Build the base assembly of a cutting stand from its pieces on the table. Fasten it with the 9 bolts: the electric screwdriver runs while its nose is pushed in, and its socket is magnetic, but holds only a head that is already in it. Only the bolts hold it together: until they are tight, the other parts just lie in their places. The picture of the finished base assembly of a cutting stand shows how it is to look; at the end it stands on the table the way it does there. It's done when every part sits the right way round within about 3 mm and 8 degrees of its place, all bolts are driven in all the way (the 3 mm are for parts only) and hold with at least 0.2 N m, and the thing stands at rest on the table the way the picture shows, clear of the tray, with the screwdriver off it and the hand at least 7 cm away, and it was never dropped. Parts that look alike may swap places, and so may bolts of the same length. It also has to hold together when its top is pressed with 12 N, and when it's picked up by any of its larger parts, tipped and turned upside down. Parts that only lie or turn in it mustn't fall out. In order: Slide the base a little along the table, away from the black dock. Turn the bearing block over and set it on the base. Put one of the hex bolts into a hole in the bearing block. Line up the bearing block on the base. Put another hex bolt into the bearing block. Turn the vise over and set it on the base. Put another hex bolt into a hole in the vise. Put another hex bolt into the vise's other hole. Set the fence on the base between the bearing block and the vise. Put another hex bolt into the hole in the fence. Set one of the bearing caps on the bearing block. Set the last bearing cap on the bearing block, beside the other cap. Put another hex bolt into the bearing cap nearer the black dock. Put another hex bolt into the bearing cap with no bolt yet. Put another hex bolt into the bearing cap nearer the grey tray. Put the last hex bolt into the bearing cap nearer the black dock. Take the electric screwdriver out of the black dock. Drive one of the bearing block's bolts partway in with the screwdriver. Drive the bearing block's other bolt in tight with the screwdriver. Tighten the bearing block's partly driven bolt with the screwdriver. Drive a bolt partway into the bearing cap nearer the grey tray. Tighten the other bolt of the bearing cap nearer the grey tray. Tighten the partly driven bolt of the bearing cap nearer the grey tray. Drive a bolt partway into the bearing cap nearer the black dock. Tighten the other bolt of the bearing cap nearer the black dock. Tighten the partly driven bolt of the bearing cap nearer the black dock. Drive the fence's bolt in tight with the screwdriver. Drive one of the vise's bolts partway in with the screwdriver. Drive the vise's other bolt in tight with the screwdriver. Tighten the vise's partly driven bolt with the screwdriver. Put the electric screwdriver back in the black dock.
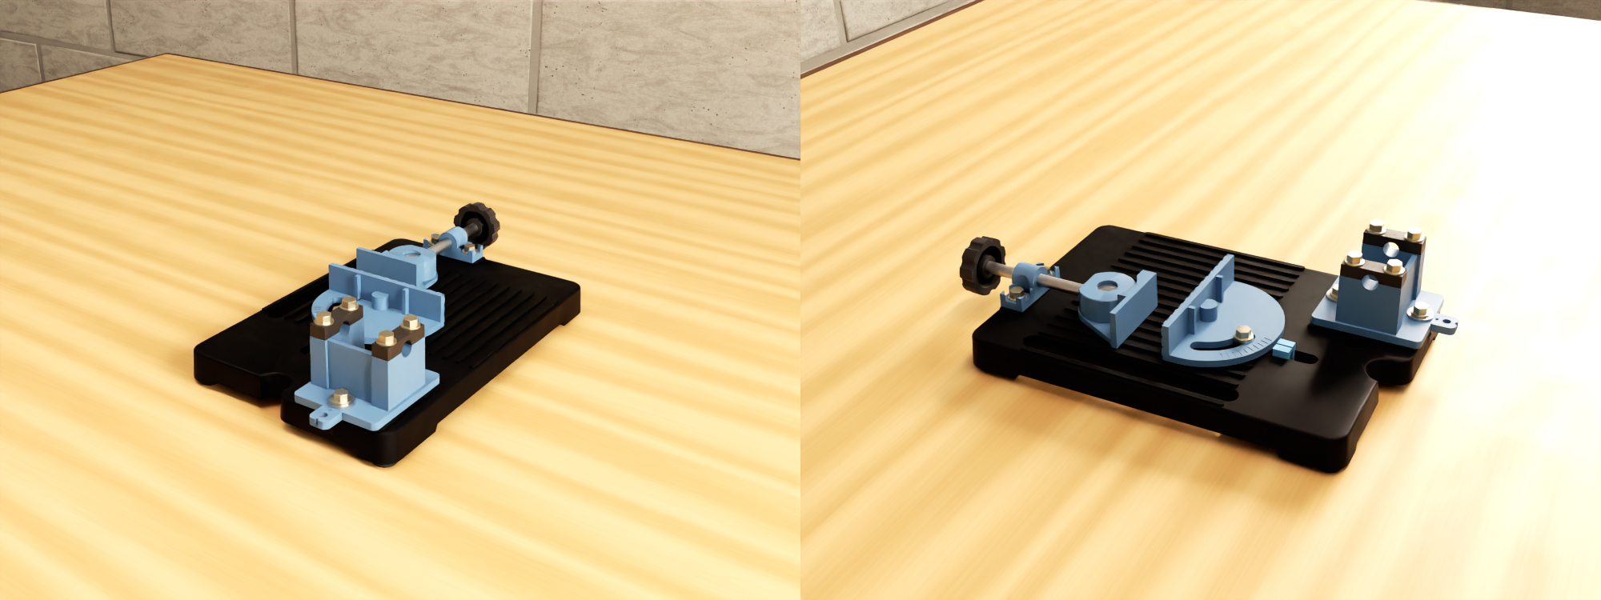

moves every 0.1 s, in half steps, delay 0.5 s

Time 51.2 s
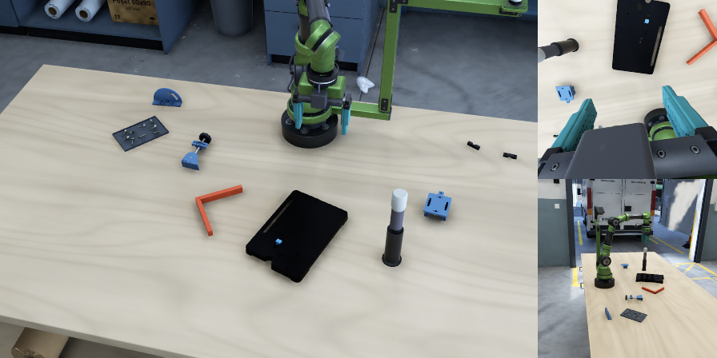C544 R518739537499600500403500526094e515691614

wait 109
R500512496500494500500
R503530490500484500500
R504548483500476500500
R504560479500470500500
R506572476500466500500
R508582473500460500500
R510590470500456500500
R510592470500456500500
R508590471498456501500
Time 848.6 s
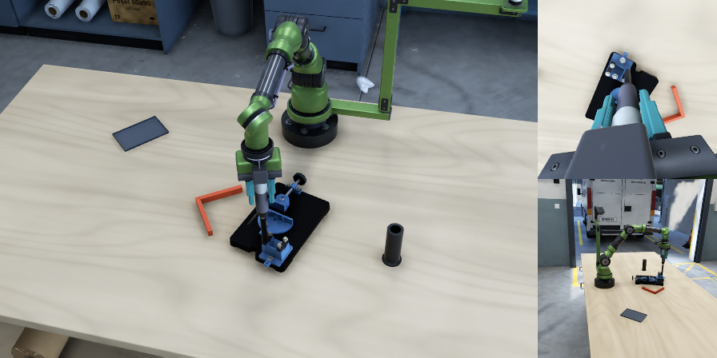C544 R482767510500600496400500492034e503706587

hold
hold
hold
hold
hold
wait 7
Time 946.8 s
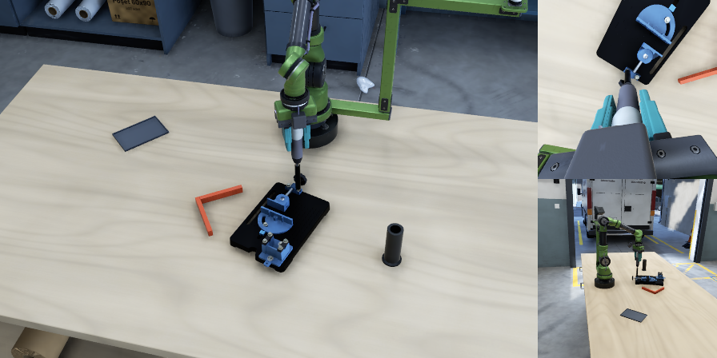C544 R504773561501600496402500481034e516689635

R500500500
hold
hold
hold
hold
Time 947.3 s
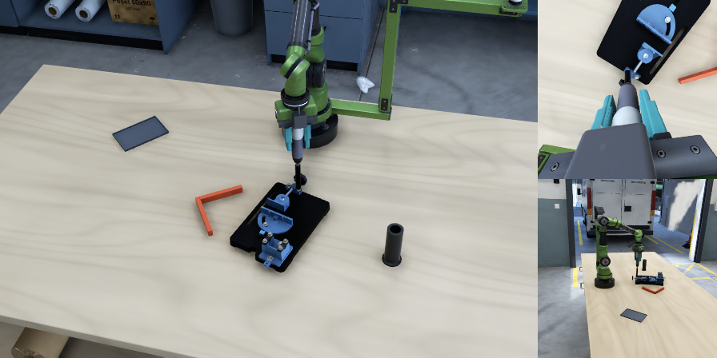C544 R504773561501600495402500481034e516689636

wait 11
R500502500
R500504500
hold
R501506502
hold
hold
R500506500
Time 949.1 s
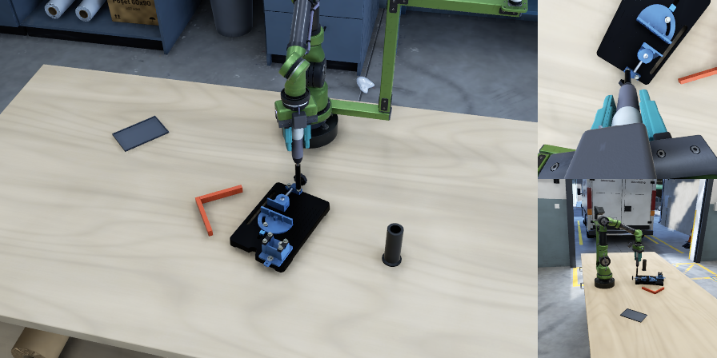C544 R504773561501600495402500481034e516689636

hold
hold
R501506502
hold
hold
R500506500
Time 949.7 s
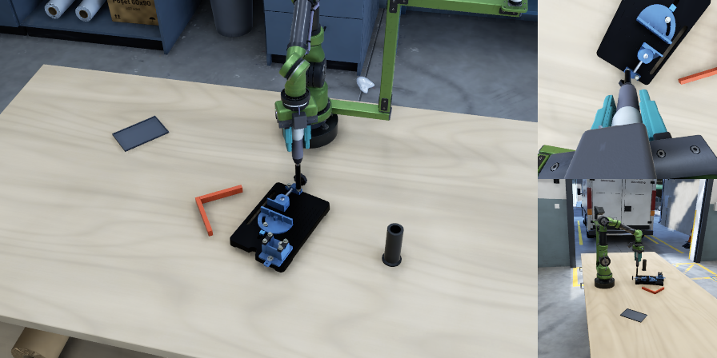C544 R504774561501600495402500481034e516689635

R500506500
R501504502
R501504502
R501506502
hold
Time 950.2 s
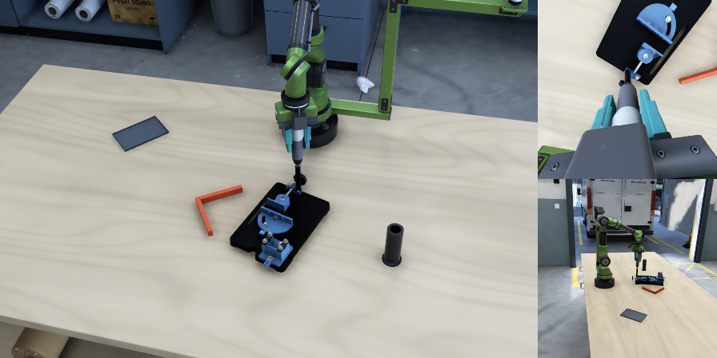C544 R504774561501600496402500481034e516689635

R500506500
hold
hold
hold
R500506500
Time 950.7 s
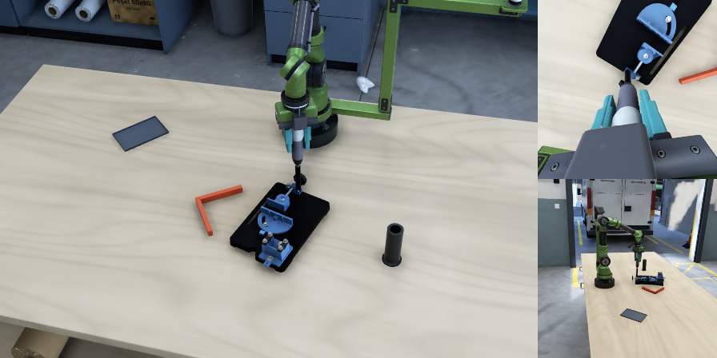C544 R504775561501600495402500481034e516689635

hold
hold
hold
hold
hold
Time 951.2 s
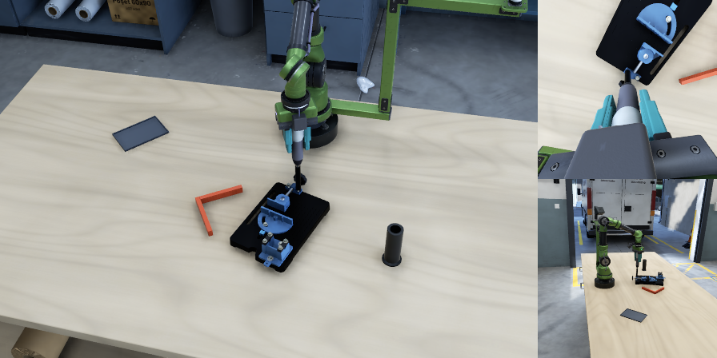C544 R504775561501600496402500481034e516689635

hold
hold
hold
hold
hold
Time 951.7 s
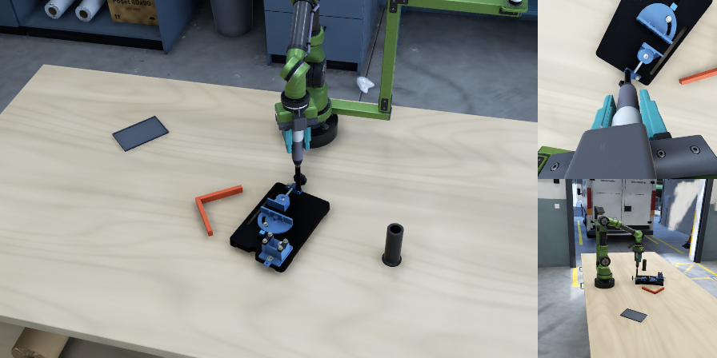C544 R504775561501600496402500481034e516689635

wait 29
R501506502
hold
hold
R500506500
R500508500
hold
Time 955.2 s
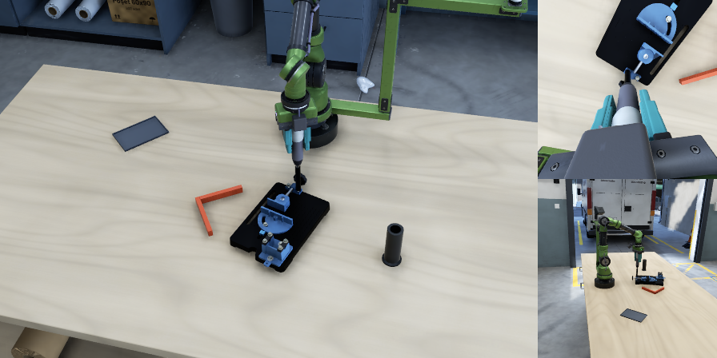C544 R504775561501600496402500481034e516689635

hold
hold
hold
hold
hold
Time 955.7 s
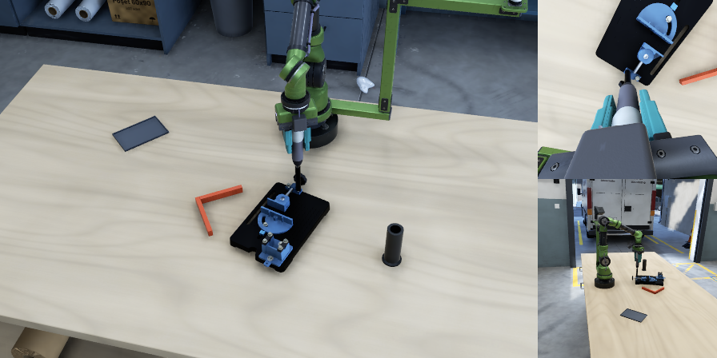C544 R504775561501600496402500481034e516689635

hold
hold
hold
hold
hold
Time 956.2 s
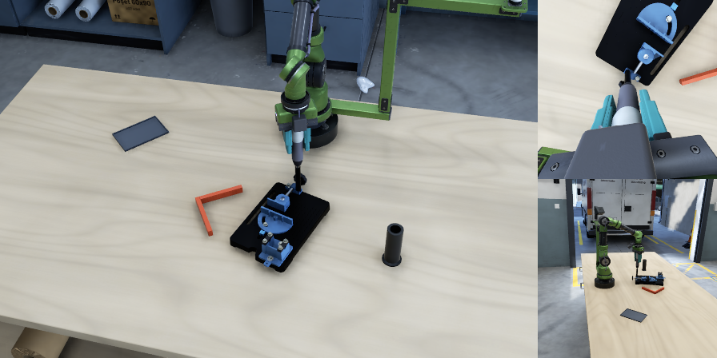C544 R504775561501600496402500481034e516689635

hold
hold
hold
hold
hold
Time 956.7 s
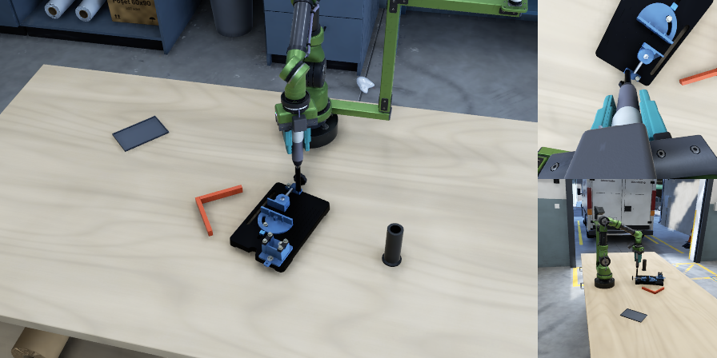C544 R504776561501600496402500481034e516689635

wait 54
R501496502
R501484502
R500474500
R500464500
R492466501500504500500
R478472505500508500500
R471478508500510500500
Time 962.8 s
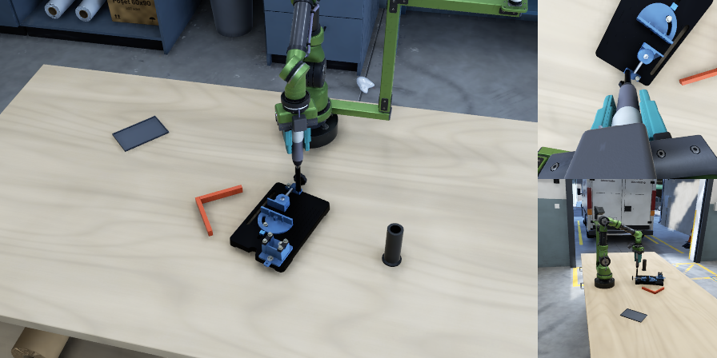C544 R504775561501600495402500481034e516689636

R473482507498510501500
R482488503498508501500
R492494501
hold
hold
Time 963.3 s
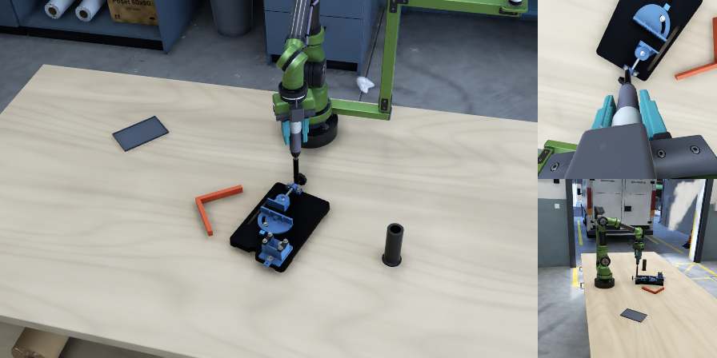C544 R501767562501600496401500485034e517689638

hold
hold
hold
hold
hold
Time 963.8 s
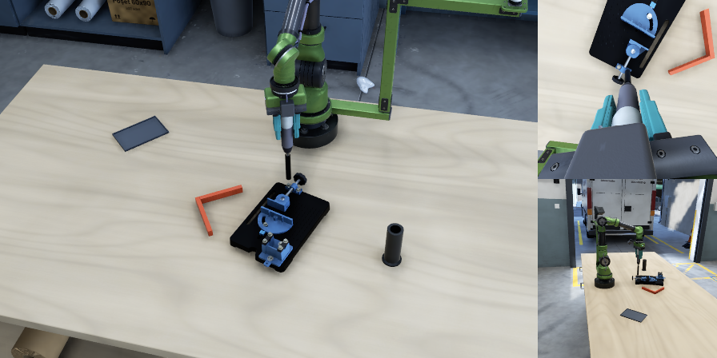C544 R498765563500600495401500490034e517689639

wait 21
R499502503
R499508509502500499500
R498516512
R497520510
R498520505501502502500
R499518503
R500512500
R500506500
hold
hold
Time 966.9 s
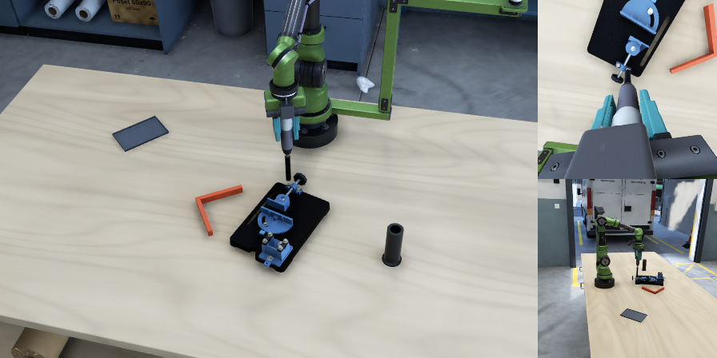C544 R498769565501600496401500490034e517689639

hold
hold
hold
hold
hold
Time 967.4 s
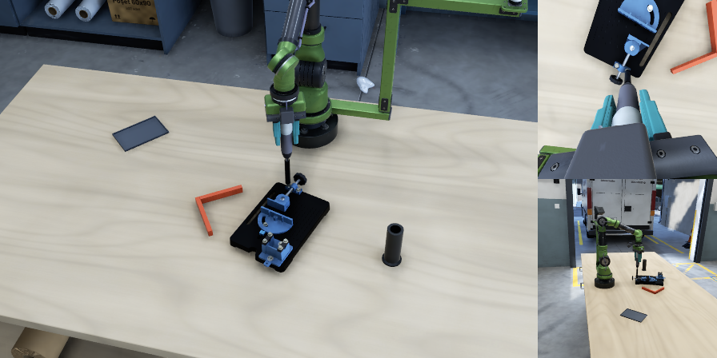C544 R498772565500600496400500491034e517689638

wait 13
R502502499
R502504499
R502504499
R500504500
R501502502
R503502501
hold
hold
hold
hold
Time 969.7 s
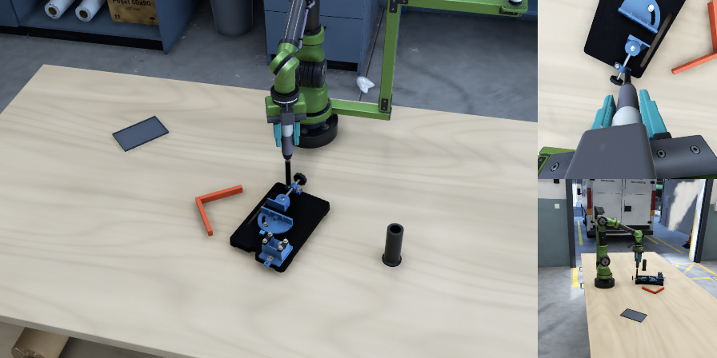C544 R498773565500600496400499491034e517689638

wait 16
R501504502
hold
R501506502
hold
hold
hold
R500506500
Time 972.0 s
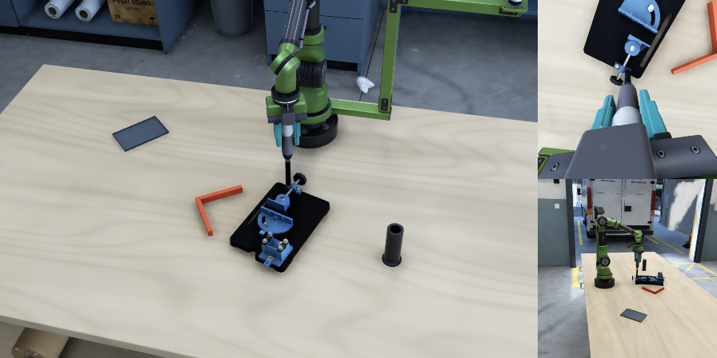C544 R498773565499600496400499490034e517689638

hold
R501506502
hold
hold
R500504500
hold
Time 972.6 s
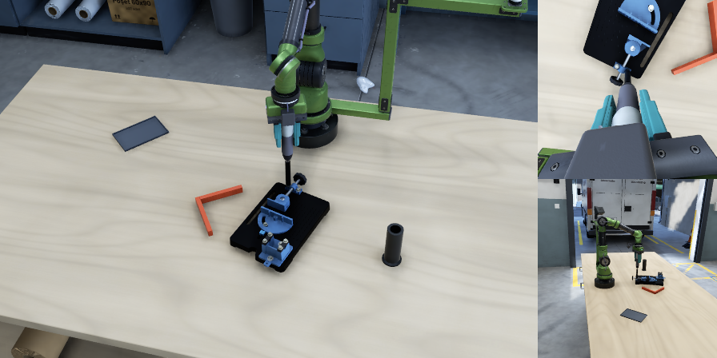C544 R498774565499600496400499490034e517689638

R503504501
R501506502
hold
hold
R498506501
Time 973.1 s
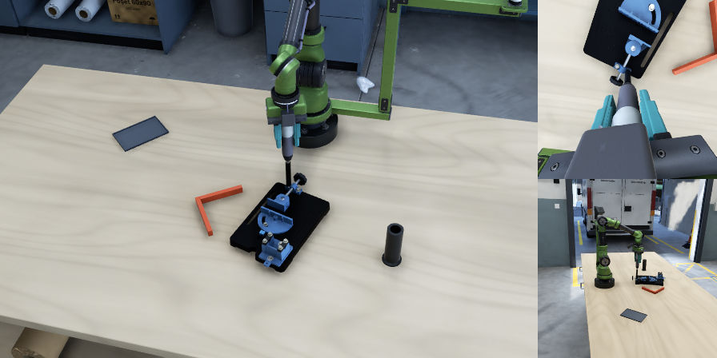C544 R498774565500600496400499491034e517689638

R500506500
hold
hold
hold
hold
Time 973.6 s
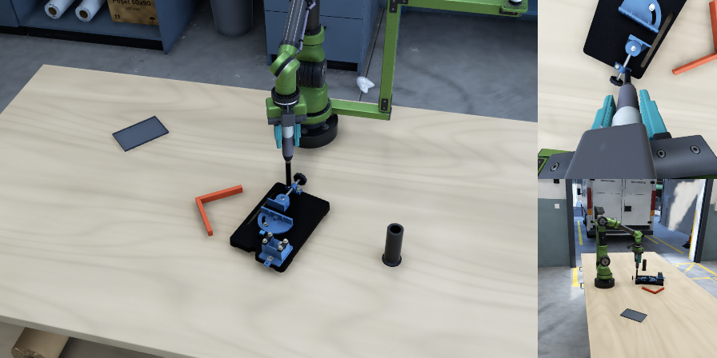C544 R498775565500600496400499490034e517689638

hold
hold
hold
hold
hold
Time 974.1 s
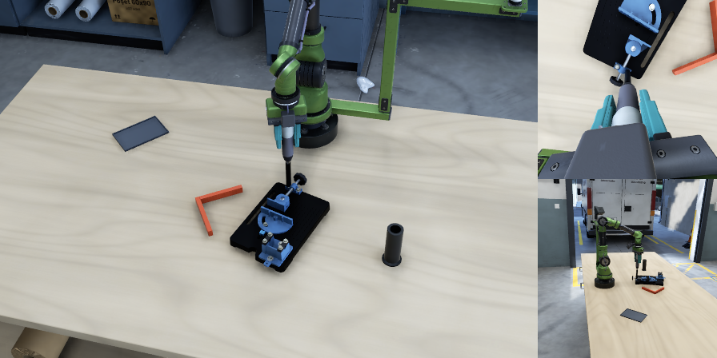C544 R498775565500600496400499491034e517689637

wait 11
R501506502
hold
R501508502
R500508500
hold
hold
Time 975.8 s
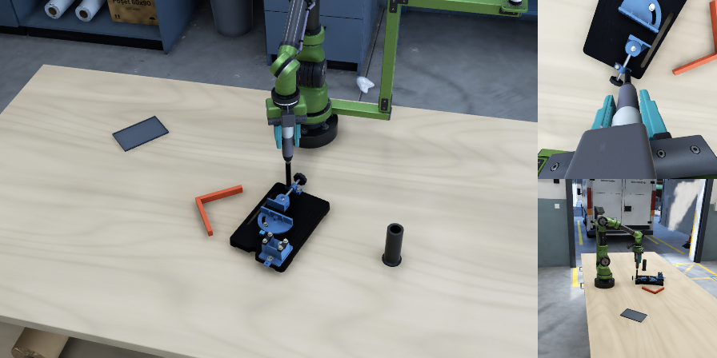C544 R498775565500600496400499491034e517689638

R501508502
hold
hold
hold
R500508500
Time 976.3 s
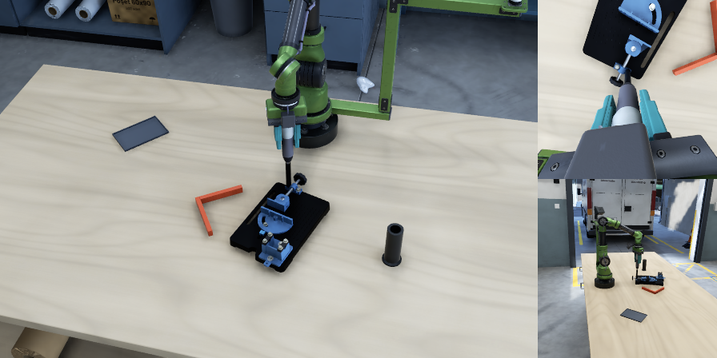C544 R498775565500600496400499490034e517689637

hold
hold
hold
R501508502
hold
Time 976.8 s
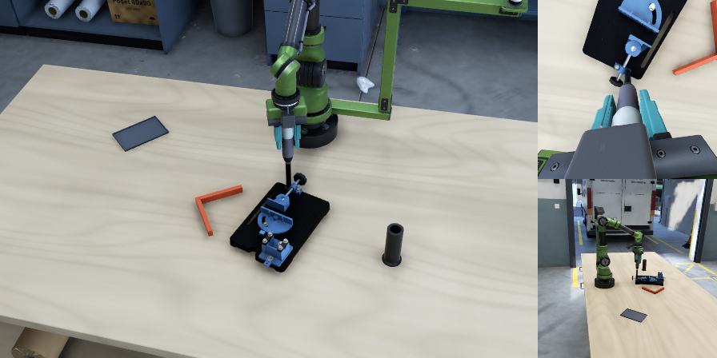C544 R498776565500600496400499490034e517689637

hold
hold
R500508500
hold
R501508502
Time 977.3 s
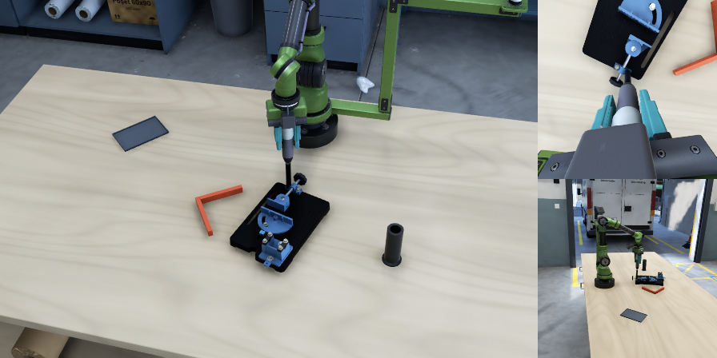C544 R498776565500600496400499490034e517689637

R501508502
hold
R500508500
hold
R501508502
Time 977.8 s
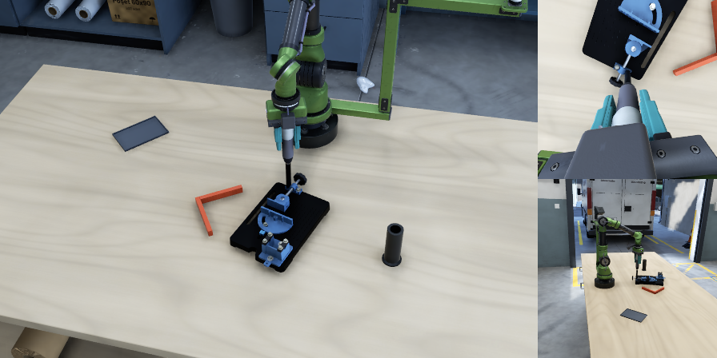C544 R498776565500600496400499490034e516689637

R501510502
hold
hold
hold
hold
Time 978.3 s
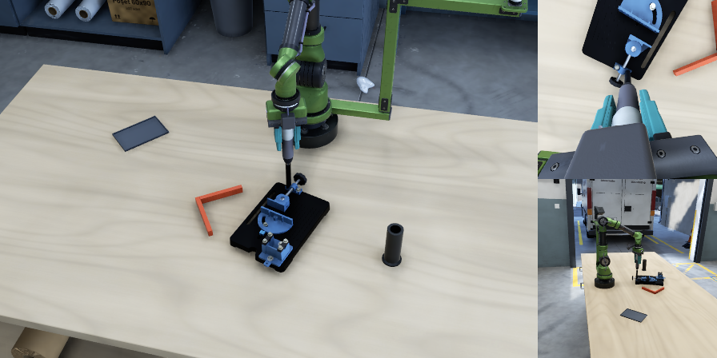C544 R498777565500600496400499491034e516689637

hold
hold
hold
hold
hold
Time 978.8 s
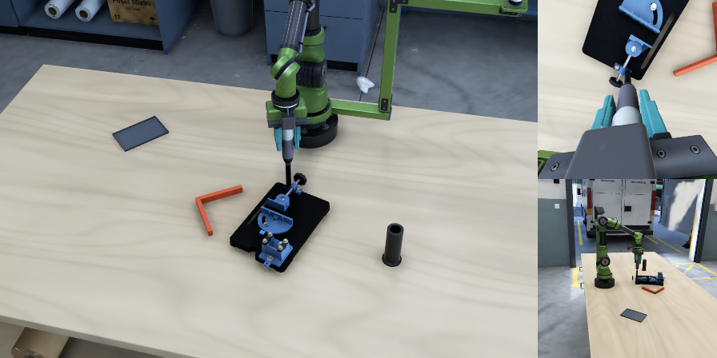C544 R498777565500600496400499490034e516689637

R501506502
hold
R501508502
hold
hold
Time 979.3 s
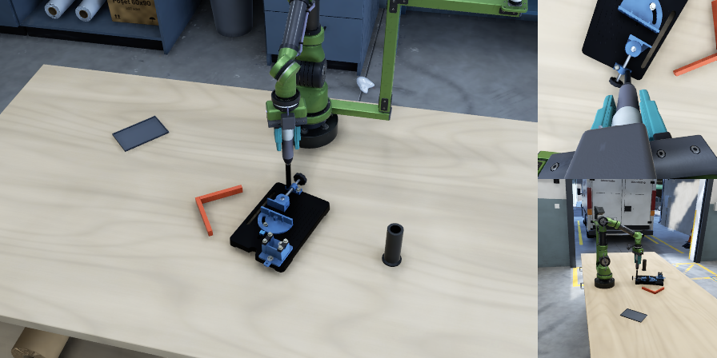C544 R498777565500600496400499490034e516689637

hold
hold
hold
hold
hold
